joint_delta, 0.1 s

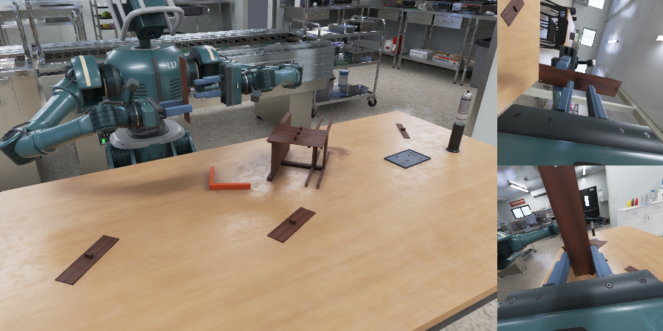R joints 62 43 -52 106 -40 42 -58, 451 -11 298, 0 100 2, 100 0 0, 40. L joints 87 52 -78 105 -12 39 17, 450 33 340, 0 -100 0, -1 0 100, 26. Torso joints 276. Base. Camera 1420 -320 621, -79 41 -45, 46 89 0

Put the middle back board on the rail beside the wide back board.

R500500500500500500500490 L501496499501499495501500 B500500500
